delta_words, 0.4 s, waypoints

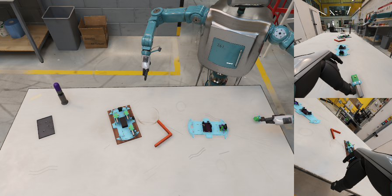R -11 1020 1057, -1 100 -1, -19 -1 -98, 50, tips 15 3 124, 15 91 125, 6 43 74. L 714 1057 714, -24 76 60, 95 5 31, 58, tips 15 3 124, 15 -96 125, 7 -44 74. Base. Camera 1148, -1 77 64, 100 1 0

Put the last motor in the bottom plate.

R right 0 open 1t500500500i500500500m500500500 L right 11 down 35 away 15 tipaway 8 cw 8 tipleft 6 close 1t500500500i500500500m500500500 B500500500
